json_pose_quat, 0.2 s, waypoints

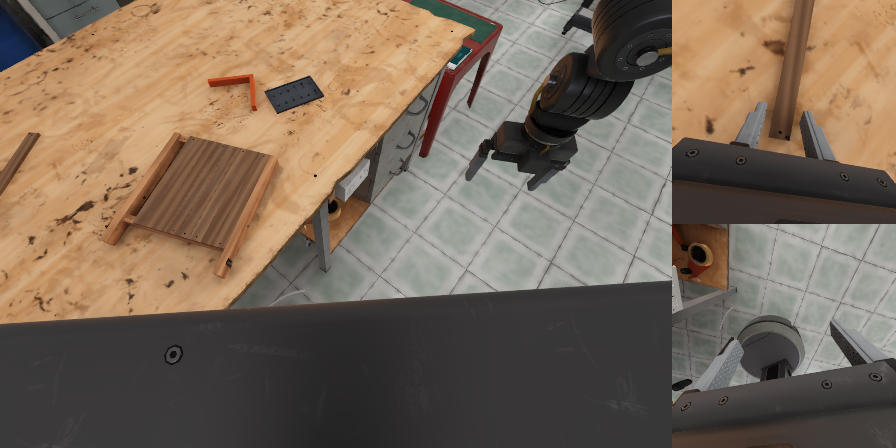R 419 -349 125, 0 0 -100, -26 -97 0, 110. L 491 796 24, 57 -7 -82, -12 -99 0, 43. Base. Camera 113 -4 595, 43 -3 -90, -6 -100 0
{"right": {"position": [0.419, -0.349, 0.125], "rotation": [0.001, -0.992, 0.129, -0.001], "gripper": 0.110}, "left": {"position": [0.491, 0.796, 0.024], "rotation": [0.019, 0.952, -0.059, 0.301], "gripper": 0.043}, "base": [0.000, 0.000, 0.000]}

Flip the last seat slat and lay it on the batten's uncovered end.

{"right": {"position": [0.418, -0.349, 0.125]}, "left": {"position": [0.492, 0.796, 0.022], "rotation": [0.020, 0.953, -0.059, 0.298]}}
